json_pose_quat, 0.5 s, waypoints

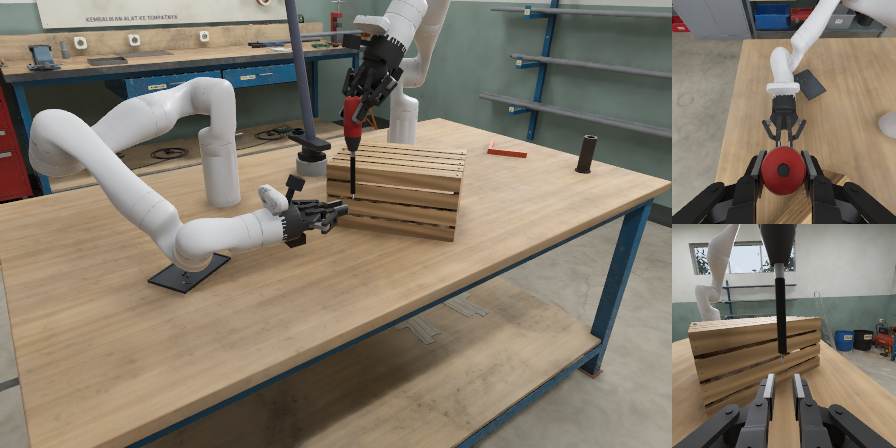R 478 -246 109, 1 100 -2, 100 -1 -3, 19. L 478 -199 315, 0 -58 -82, -100 1 -1, 37. Camera 1245 -787 534, -73 52 -44, 58 82 0
{"right": {"position": [0.478, -0.246, 0.109], "rotation": [0.503, -0.515, -0.494, -0.488], "gripper": 0.019}, "left": {"position": [0.478, -0.199, 0.315], "rotation": [0.213, 0.670, -0.678, 0.216], "gripper": 0.037}}

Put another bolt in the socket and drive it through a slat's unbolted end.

{"right": {"position": [0.454, -0.315, 0.119], "rotation": [0.487, -0.714, -0.403, -0.302]}, "left": {"position": [0.410, -0.139, 0.375], "rotation": [0.213, 0.668, -0.680, 0.216], "gripper": 0.027}}
